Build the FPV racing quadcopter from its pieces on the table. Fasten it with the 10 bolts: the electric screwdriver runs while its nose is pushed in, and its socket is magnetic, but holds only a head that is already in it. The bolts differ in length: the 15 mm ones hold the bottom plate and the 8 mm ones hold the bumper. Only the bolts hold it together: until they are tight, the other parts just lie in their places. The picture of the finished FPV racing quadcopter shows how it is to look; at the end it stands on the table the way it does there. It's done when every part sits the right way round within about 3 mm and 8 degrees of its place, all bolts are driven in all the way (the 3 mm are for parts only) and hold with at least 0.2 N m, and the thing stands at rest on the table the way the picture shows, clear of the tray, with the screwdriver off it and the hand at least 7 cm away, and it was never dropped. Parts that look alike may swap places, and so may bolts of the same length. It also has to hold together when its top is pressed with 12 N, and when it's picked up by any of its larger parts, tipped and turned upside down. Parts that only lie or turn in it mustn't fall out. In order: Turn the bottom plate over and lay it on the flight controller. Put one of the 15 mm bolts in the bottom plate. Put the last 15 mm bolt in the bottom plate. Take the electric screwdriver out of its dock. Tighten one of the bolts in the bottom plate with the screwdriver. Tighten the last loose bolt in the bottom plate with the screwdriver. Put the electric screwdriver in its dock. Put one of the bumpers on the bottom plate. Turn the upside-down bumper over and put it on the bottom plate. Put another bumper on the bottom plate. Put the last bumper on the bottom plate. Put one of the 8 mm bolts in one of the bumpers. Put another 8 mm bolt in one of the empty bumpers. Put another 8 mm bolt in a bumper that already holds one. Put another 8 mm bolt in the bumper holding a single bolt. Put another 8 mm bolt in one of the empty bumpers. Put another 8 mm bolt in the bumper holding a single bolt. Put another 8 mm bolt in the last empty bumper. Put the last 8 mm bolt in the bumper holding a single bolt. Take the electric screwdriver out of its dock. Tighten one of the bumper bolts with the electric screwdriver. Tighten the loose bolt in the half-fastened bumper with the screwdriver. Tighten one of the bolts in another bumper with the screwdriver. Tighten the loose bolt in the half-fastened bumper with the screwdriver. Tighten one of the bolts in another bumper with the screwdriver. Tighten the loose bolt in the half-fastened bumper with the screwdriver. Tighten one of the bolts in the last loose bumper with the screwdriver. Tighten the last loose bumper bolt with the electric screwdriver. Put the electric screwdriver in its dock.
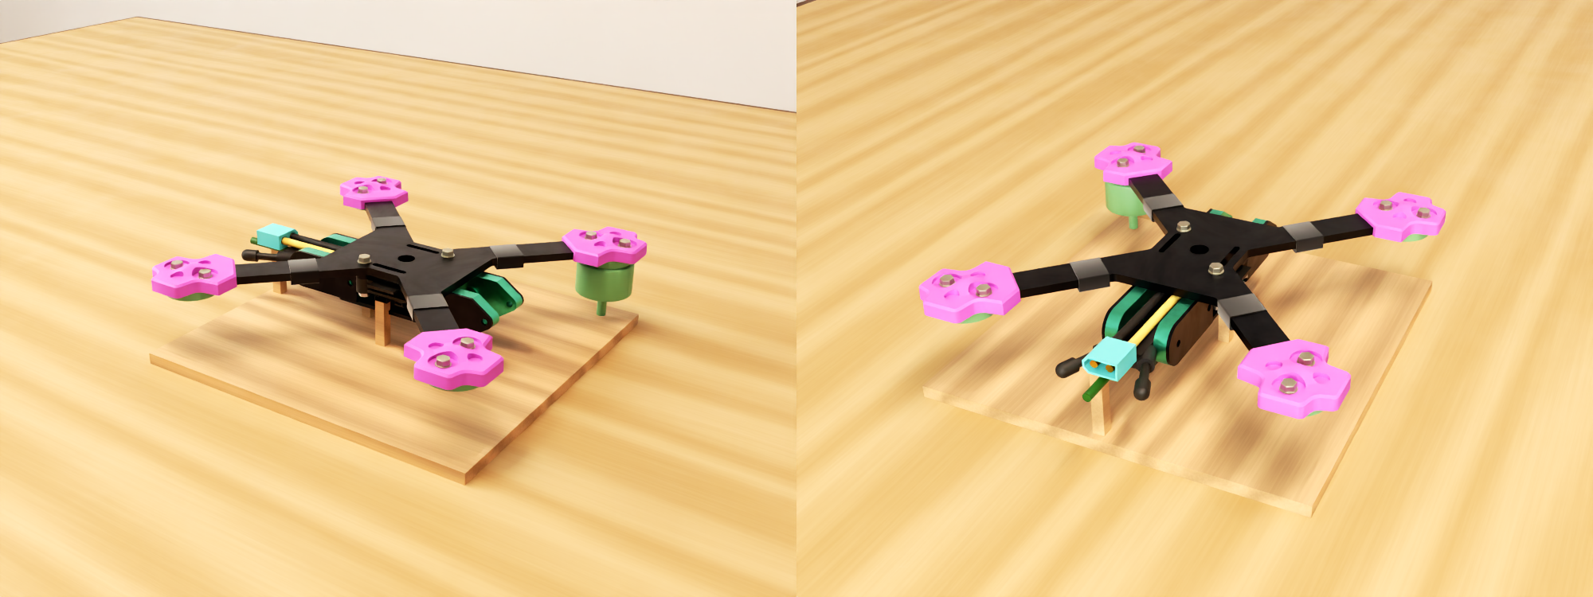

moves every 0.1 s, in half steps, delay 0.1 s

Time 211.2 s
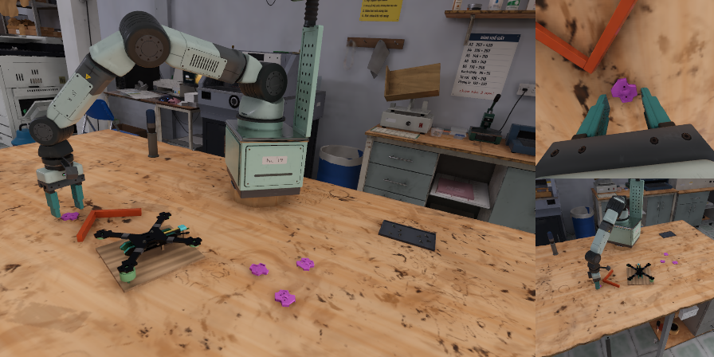C522 R366612443499600500449499414052e425496451

R500516500
R500508500
hold
R500500498500500500460
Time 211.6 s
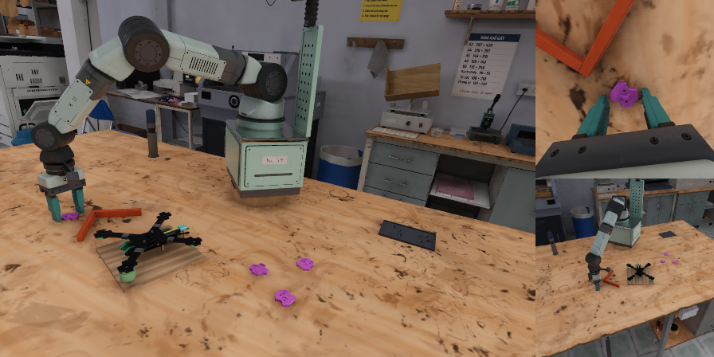C522 R366615443499600499449499414052e424499451

R500500500500500500460
R500500500500500500460
R500500500500500500460
R500500500500500500490
R500500500500500500490
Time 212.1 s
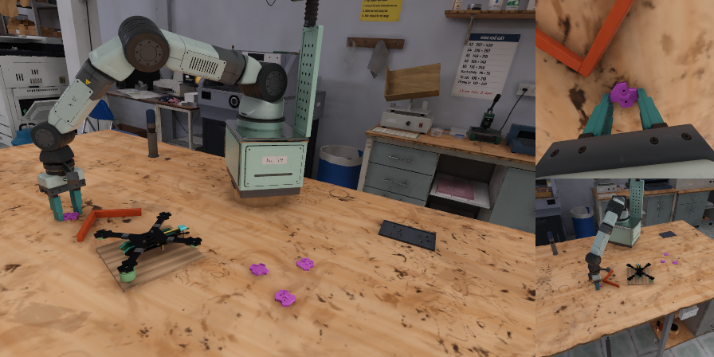C522 R366615443499600500449499414040e424499451

R500500500500500500490
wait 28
R500496500
R500490500
R505480495502502500500
R512470489502502498500
R526464478501506494500
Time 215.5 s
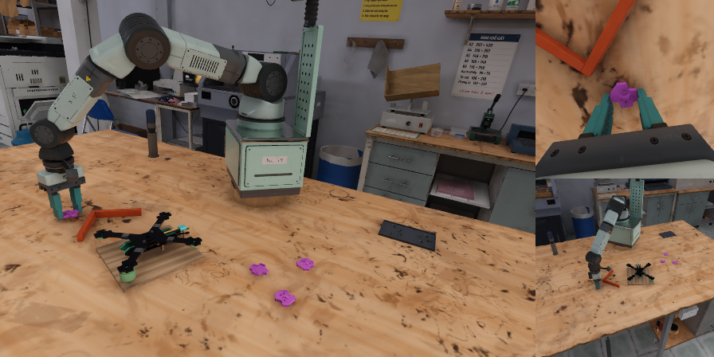C522 R368611442500600500449500414040e426496450

R538460466502510489500
R557464450503512483500
R567466438502514481500
R575472436502516479500
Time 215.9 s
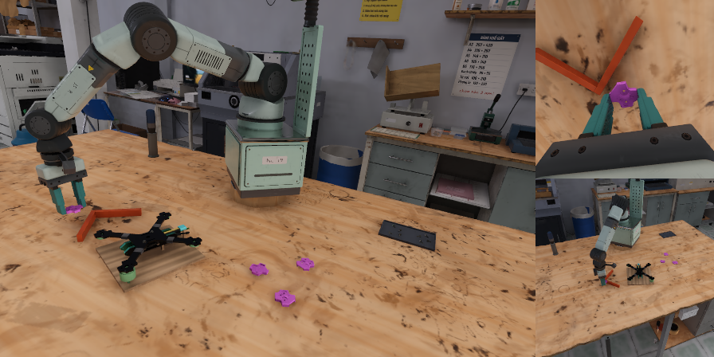C522 R378604433510600501442506419040e432491445

R579472435502516479500
R577472436502516479500
R576472434500516482500
R569474439500514482500
